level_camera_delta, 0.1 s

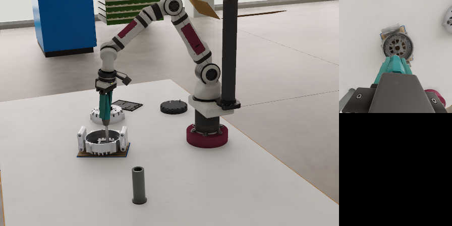R -260 636 1647, -14 99 6, 44 0 90, 31. Camera 1561, -1 36 93, 100 2 0

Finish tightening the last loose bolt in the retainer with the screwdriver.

R500506500500500500469
